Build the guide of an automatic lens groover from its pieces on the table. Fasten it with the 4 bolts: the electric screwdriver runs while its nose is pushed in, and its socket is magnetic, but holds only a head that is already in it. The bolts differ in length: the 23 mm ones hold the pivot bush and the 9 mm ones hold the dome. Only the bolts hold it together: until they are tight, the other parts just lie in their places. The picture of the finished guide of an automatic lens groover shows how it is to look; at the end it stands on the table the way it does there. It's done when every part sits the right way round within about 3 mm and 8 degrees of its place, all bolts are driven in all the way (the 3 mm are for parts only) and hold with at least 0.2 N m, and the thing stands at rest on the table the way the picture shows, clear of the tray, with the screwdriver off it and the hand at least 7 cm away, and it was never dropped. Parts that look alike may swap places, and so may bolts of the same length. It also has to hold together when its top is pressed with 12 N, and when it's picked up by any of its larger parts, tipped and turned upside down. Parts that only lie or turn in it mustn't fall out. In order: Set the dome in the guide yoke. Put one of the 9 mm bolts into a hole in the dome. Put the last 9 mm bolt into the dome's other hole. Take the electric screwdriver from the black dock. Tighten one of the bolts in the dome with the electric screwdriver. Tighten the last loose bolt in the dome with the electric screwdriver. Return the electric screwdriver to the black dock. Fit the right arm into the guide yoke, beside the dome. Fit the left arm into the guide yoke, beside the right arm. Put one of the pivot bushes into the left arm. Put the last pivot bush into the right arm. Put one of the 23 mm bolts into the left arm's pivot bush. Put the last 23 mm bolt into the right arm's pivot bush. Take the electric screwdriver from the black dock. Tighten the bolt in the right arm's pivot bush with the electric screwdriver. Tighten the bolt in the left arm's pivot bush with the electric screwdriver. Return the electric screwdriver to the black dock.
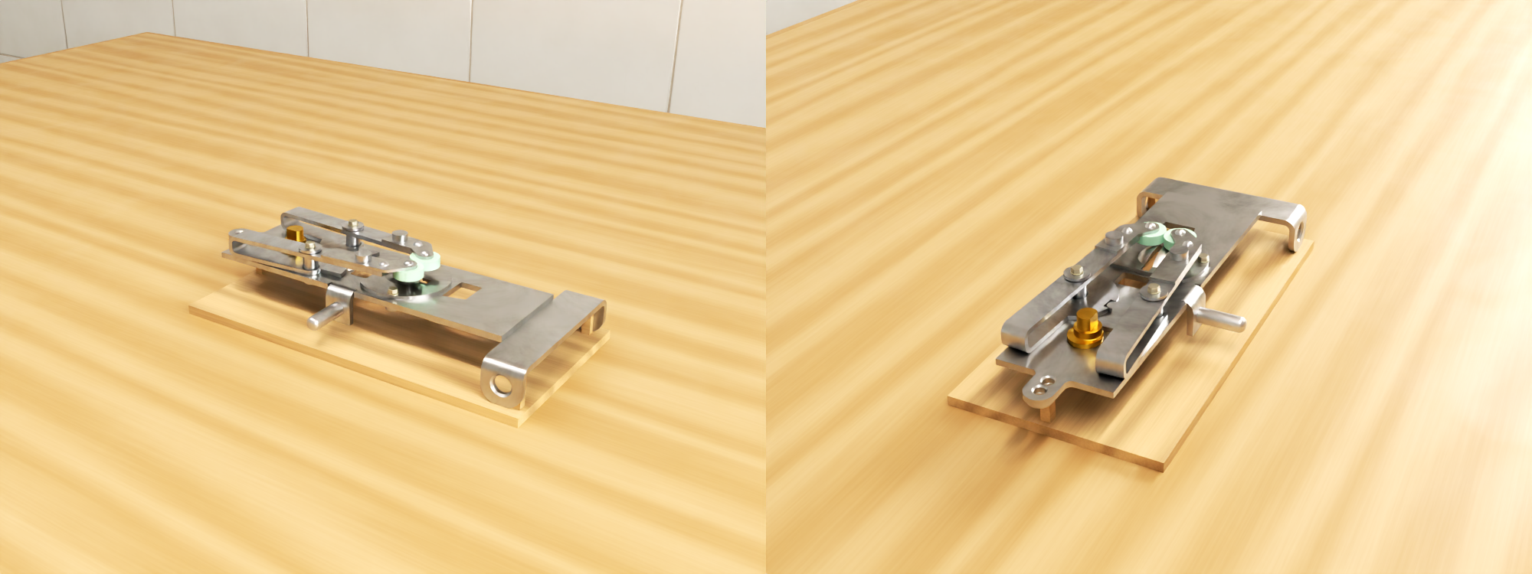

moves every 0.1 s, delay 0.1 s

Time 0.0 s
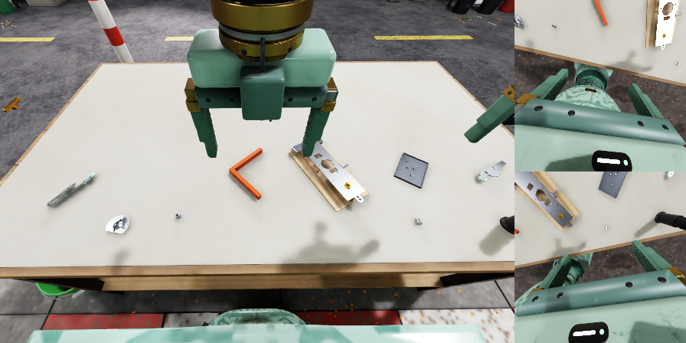C555 R597559311500600500600500502110e632534255 L497550296500600500600500501110e425490293

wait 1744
L500500499500500500496
L489507500500505500500
R500499499 L473519501500514500496
L463527502500520500500
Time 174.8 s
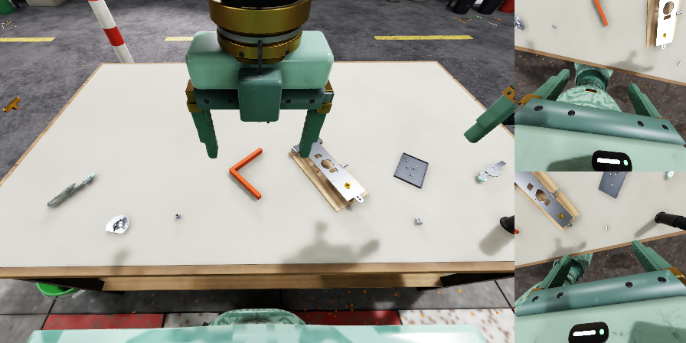C555 R597559311500600500600500502110e632534256 L494553297500600500600500496102e419493294

L462529502500521500496
L464529502500521500500
L463529501500521500496
L461528501500521501500
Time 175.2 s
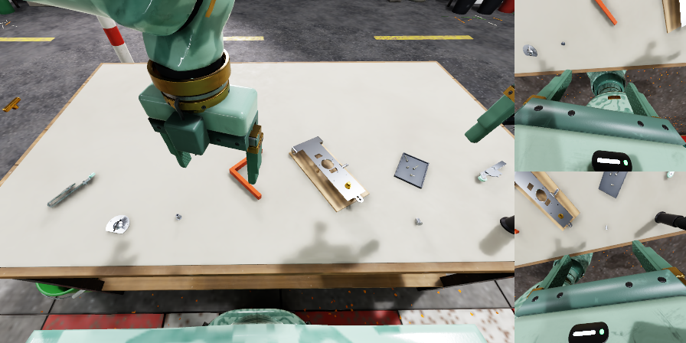C555 R597559311500600500600500502110e632534255 L478565298501600500594499465094e403507295

L461527502500521501496
L461526503500521500500e463537487
L461526504500520500496
L461527503500520501500
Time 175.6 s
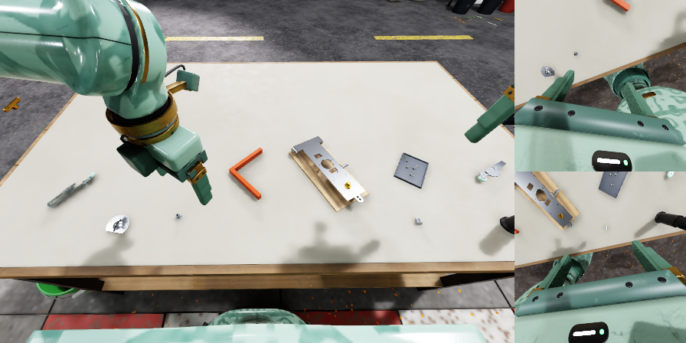C555 R597559311500600500600500502110e632534255 L464576299501600499580499440090e391519292

L463527503500521501496
L464527503501521501500
L462528502501521500495
L461527501500521500500
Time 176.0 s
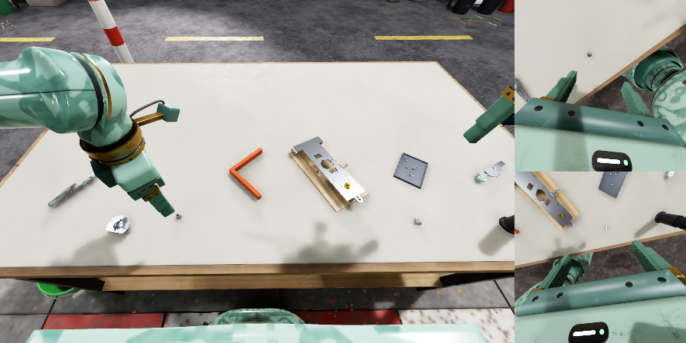C555 R597560311500600500600500502110e632534255 L445590301501600500555499416077e374536278

L460526503500521501496
L461526504500521501500
R500500500 L462529503501521500496
L463529503501521500500
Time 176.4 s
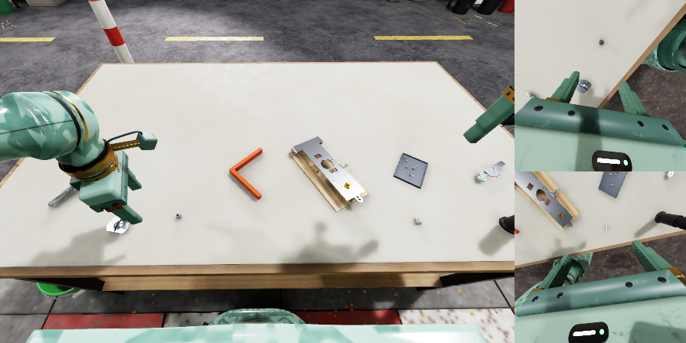C555 R597560311500600500600500502110e632534255 L428602302501600499526499403069e365543263

L462528503501521501496
L461528503500521501500
L462528502500521500500
L471521501501516500500
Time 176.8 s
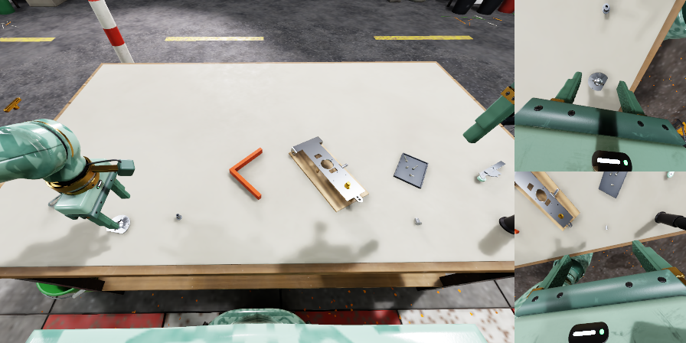C555 R597560311500600500600500502110e632534256 L414613303500600499499499400065e362544254

L485511500501509500500
L495503499
L499500499500501500500
L500500500
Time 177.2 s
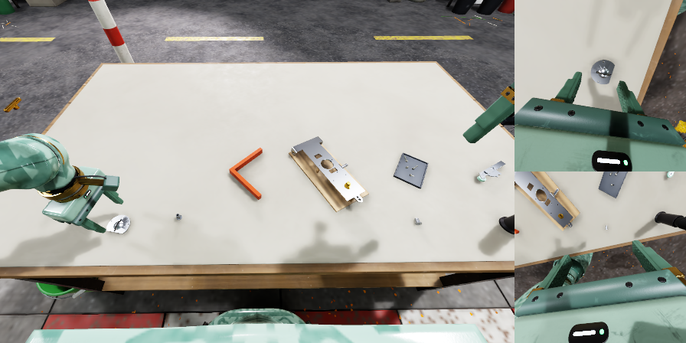C555 R597560311500600500600500502110e632534256 L406619303501600500483500401065e361545249

hold
hold
hold
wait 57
L500504499500500500496
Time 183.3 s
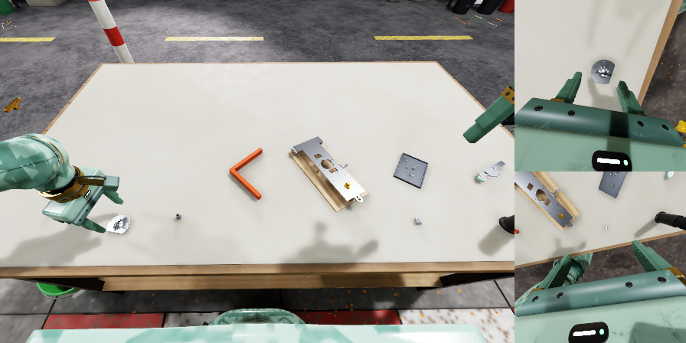C555 R597560311500600500600500502110e632534256 L406619303501600500483500401065e361545250

L499516498
L498525498
L499524498
L500518498
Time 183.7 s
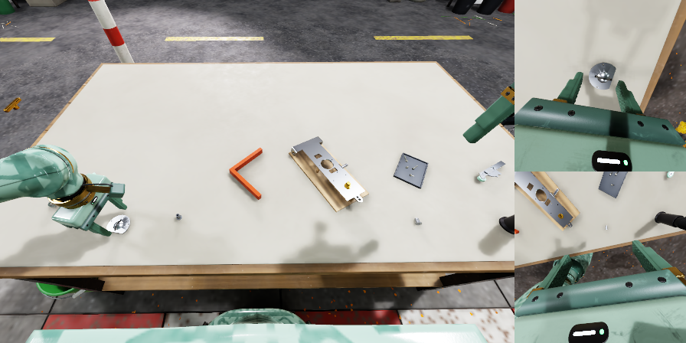C555 R597560311500600500600500502110e632534256 L405627303501600499483499401061e361547250

L501510498
hold
L500501499
L500500500501500501460
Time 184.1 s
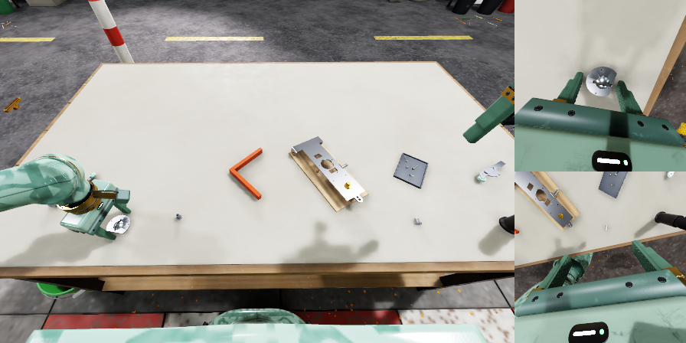C555 R597560311500600500600500502110e632534256 L406631302501600500483500401061e362548251

L500500500501500501460
L500499499500500500460
L500499499500500500490
L499499500500500500490
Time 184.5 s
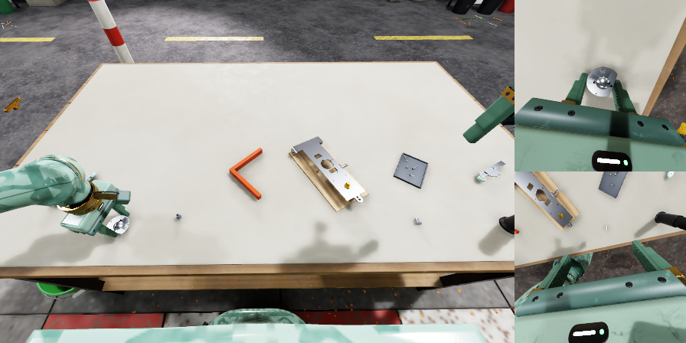C555 R597560311500600500600500502110e632534256 L406631302500600500483500401046e362548251

L500500500500500500490
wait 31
L500496500
L500487501
L500478504
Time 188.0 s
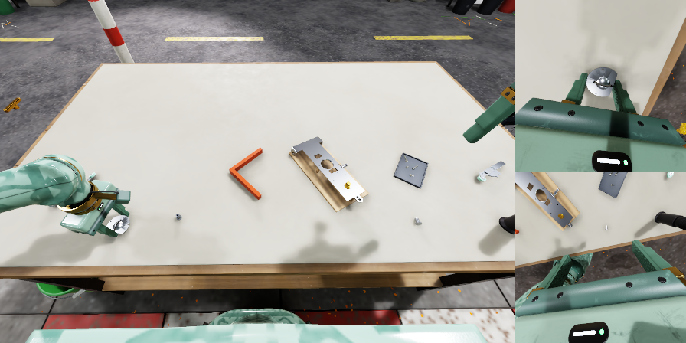C555 R597560311500600500600500502110e632534256 L406630302500600500483500401046e362548251

L500476509
L499476515
L499476523
L500475529
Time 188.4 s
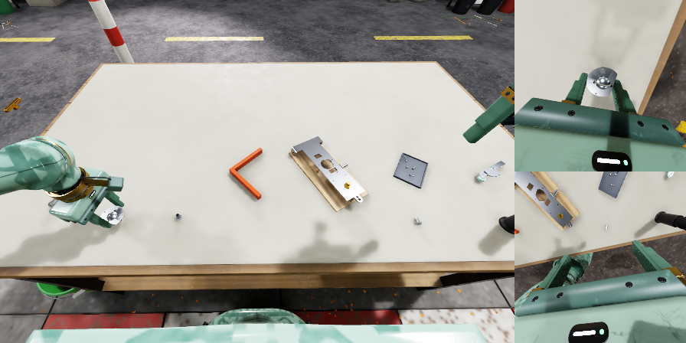C555 R597560311500600500600500502110e632534256 L405620307500600500483500401046e362546253

L501475531
L501477528
L501485517
L501493507
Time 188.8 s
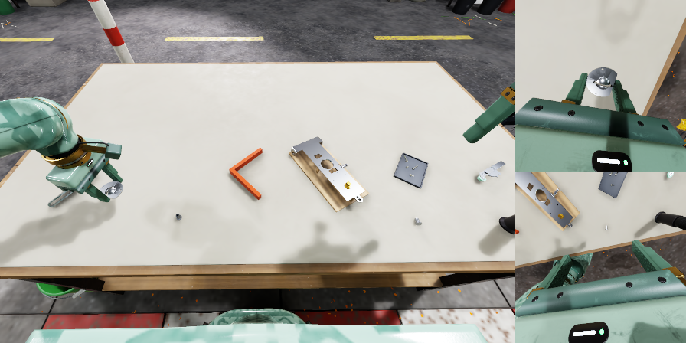C555 R597560311500600500600500502110e632534256 L406611318500600500483500402046e364545259

L501497501
hold
L500500500
hold
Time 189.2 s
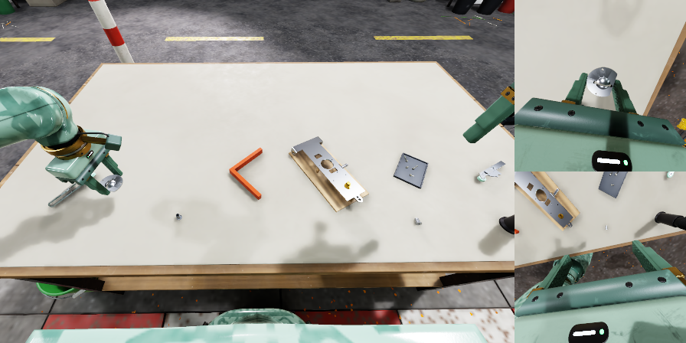C555 R597560311500600500600500502110e632534256 L406609321500600500483500402046e365545261

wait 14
B500499500
B500494500
B500487500
B500481500
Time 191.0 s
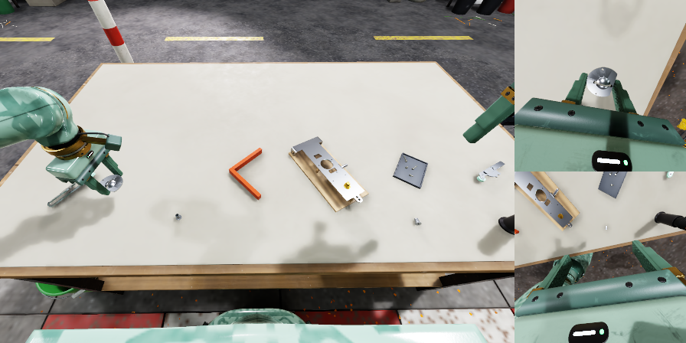C555 R597559311501600500600499502110e633534256 L406609321500600500483500402046e366545261

B500475500
B500468501
B500462501
B500457500
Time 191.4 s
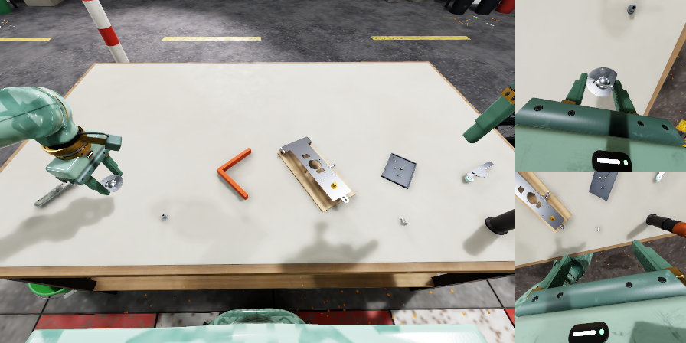C555 R597559311501600500600499502110e635534256 L406609321500600500483500402046e368545261

B500453500
B500448501
B500445501
B500442500
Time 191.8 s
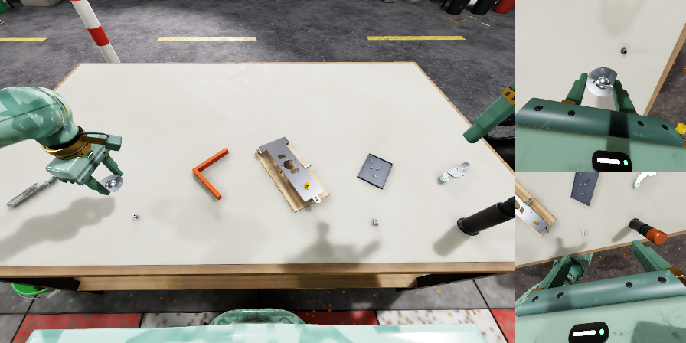C555 R597560311501600500600499502110e633534256 L406609321500600500483500402046e365545261

B500439500
B500439500
B500436501
B500437501
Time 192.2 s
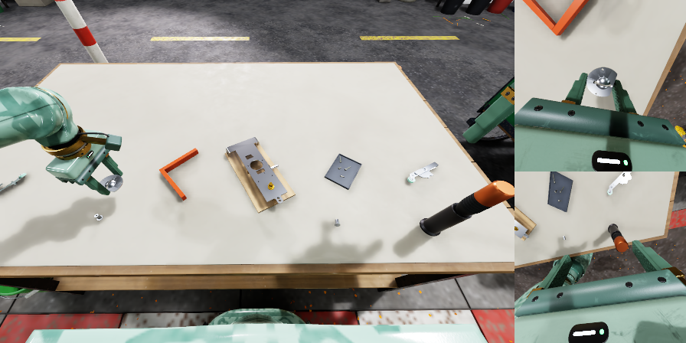C555 R597560311500600500600500502110e632534256 L406609321500600500483500402046e365545261

B500438500
B500439500
B500442501
B500444501
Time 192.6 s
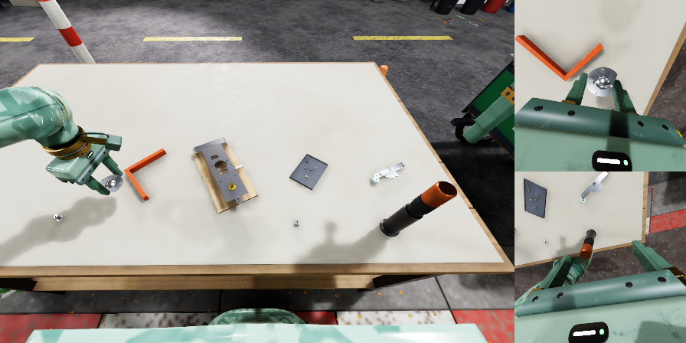C555 R597560311500600500600500502110e632534256 L406609321500600500483500402046e365545261

B500448500
B500452500
B500456501
B500463501
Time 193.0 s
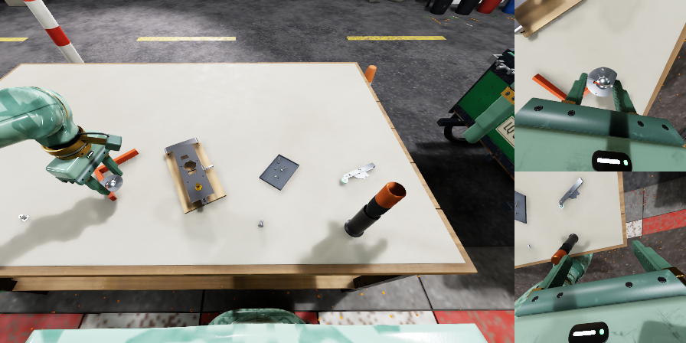C555 R597560311500600500600500502110e634534256 L406609320500600500483500402046e367545261

B500468500
B500474500
B500480500
B500487500
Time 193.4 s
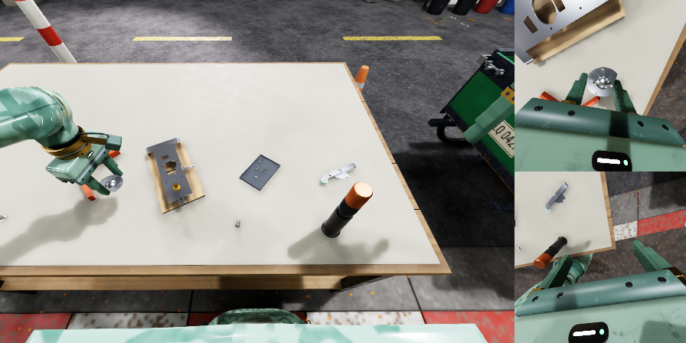C555 R597560311500600500600500502110e633534256 L406609321500600500483500402046e366545261

B500493500
hold
hold
hold
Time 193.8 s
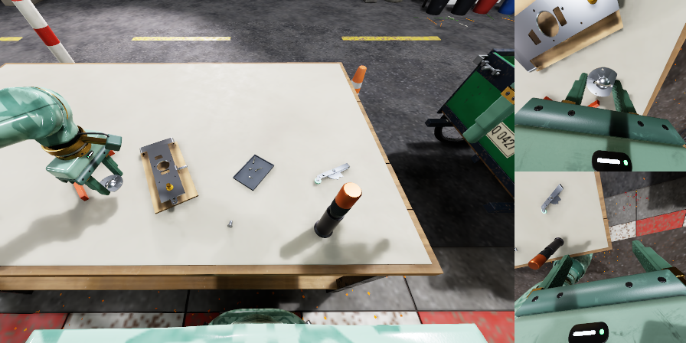C555 R597560311500600500600500502110e632534256 L406609321500600500483500402046e365545261

hold
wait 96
L501500501500499500500
L509501512500491500500
L518502526500482500500
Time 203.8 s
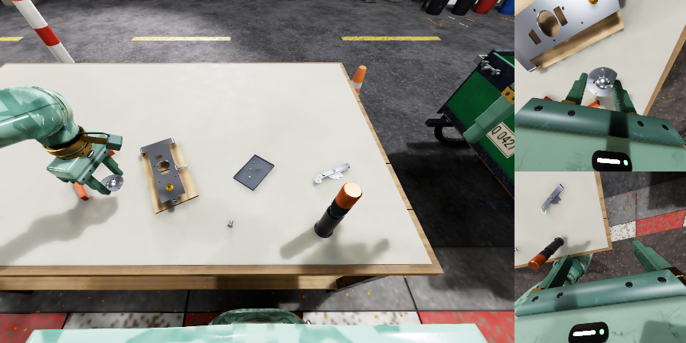C555 R597560311500600500600500502110e632534256 L407609323500600500488500401046e366546264

L523503533500477500500
L525503534500476500500
L525502533501476500500
L525501531501477500500
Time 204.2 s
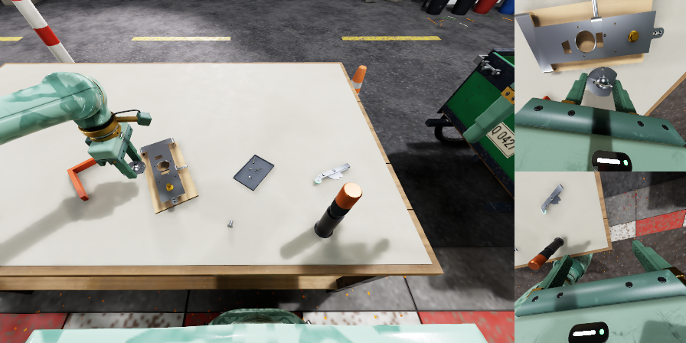C555 R597560311500600500600500502110e632534256 L418611337500600499523499403046e376548278

L522504527501479500500
L519508523501482500500
L511512515501489500500
L504514507
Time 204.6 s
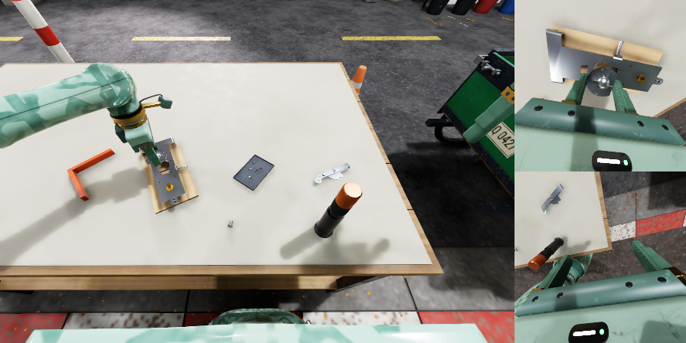C555 R597560311500600500600500502110e632534256 L425613346500600499546499411046e383549286

L500511501
L499506499
hold
hold
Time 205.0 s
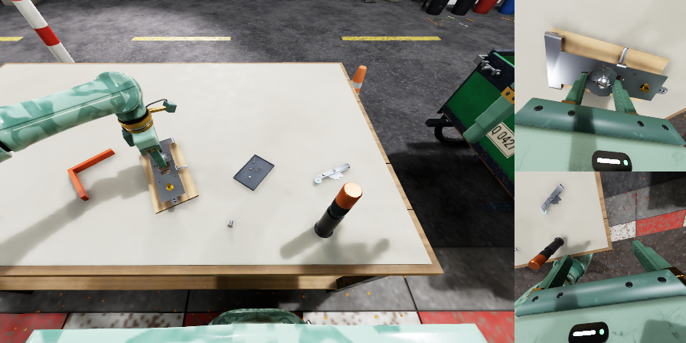C555 R597560311500600500600500502110e632534256 L425618347500600500547500412046e385552288

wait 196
L500503499
L499507497501500500500
L499509496
L499507497501500500500
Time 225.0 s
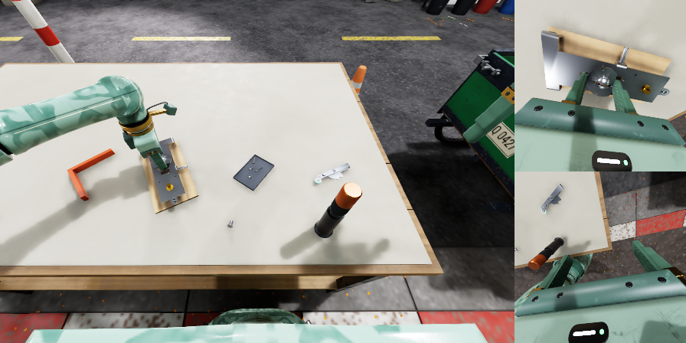C555 R597560311500600500600500502110e632534256 L425620346500600501547501412046e385553287

L500503499
L500501500
hold
hold
hold
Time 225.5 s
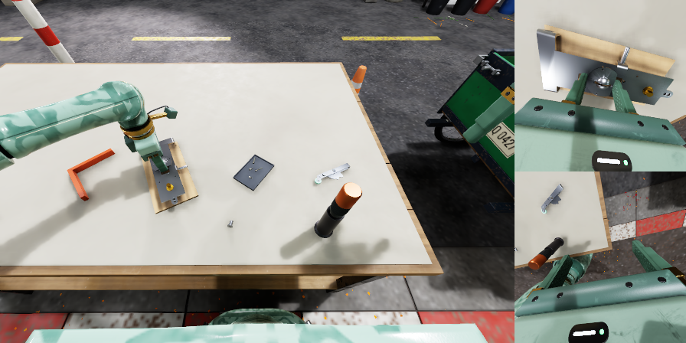C555 R597560311500600500600500502110e632534256 L425621346500600501547501412046e385554287

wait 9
L500501500
L500502500
L500502499
hold
L499501499
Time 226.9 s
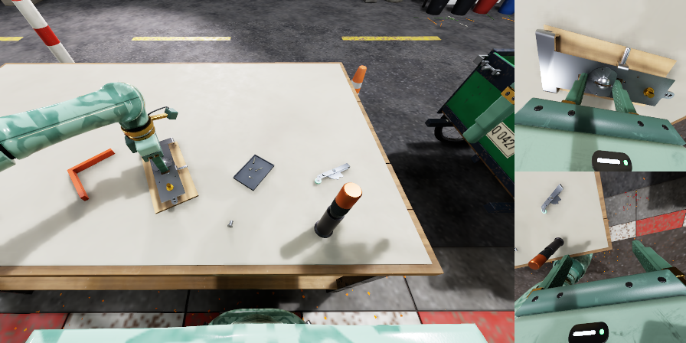C555 R597560311500600500600500502110e632534256 L425622346500600501547501412046e385554287

hold
L499502499
L500499499
hold
hold
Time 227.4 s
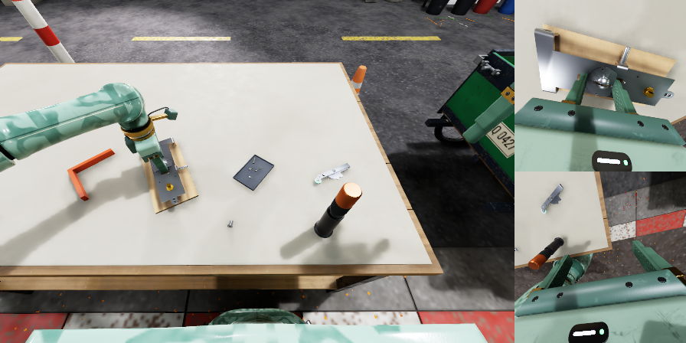C555 R597560311500600500600500502110e632534256 L425622346500600501547501412046e385554286

hold
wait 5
L500500500500500500514
L500500499500500500508
hold
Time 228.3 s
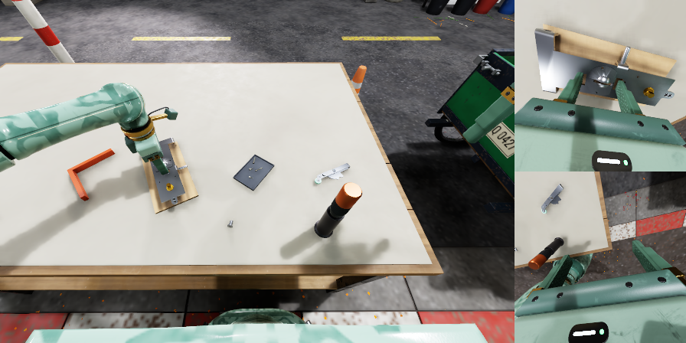C555 R597560311500600500600500502110e632534256 L425622346500600501547501412056e385554287

hold
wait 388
L500494500
L500483499
L508480499500502500495
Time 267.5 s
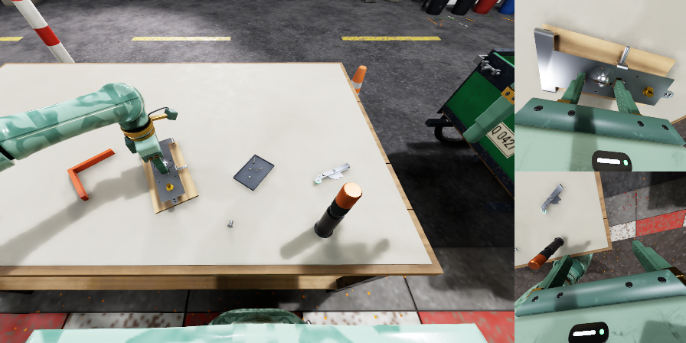C555 R597560311500600500600500502110e632534256 L425622346500600501547501412054e384554286

L522487499500506500500
L535495497500511500495
L543500495500513500500
L546504494500514501494
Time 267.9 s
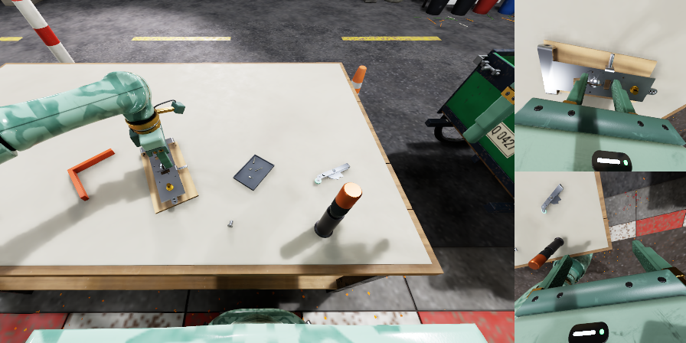C555 R597560311500600500600500502110e632534256 L436616345501600501537501407044e389552291

L547506494500514500500
L547507494500514500494
L548506494500514500500
L547504494500514500494
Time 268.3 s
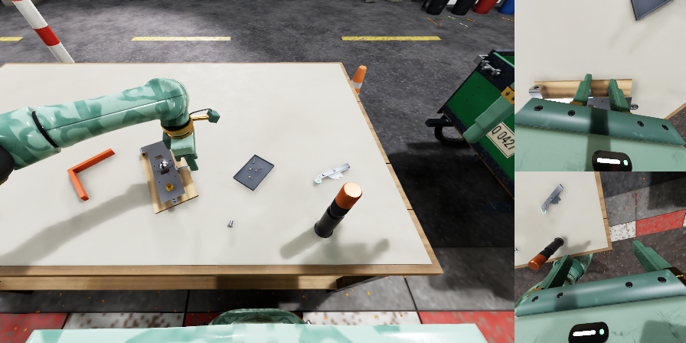C555 R597560311500600500600500502110e632534256 L456619343500600501516501401032e402555298

L545502494500514500500
L544503494500514500494
L545505493500514499500
L546506493500513499494
